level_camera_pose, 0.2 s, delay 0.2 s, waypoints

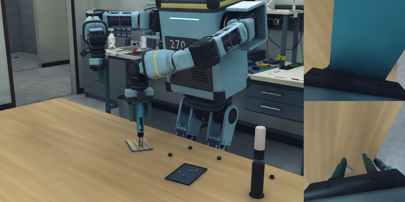R -247 419 1838, 1 100 0, 27 0 96, 48. L -55 514 1602, 2 100 -5, 97 0 26, 65. Base. Camera 650, 0 27 96, 100 1 0
R438605709501600500527500596048 L486629651502600495597500526065 B500500500

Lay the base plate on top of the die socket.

L487632650500600501597500522054
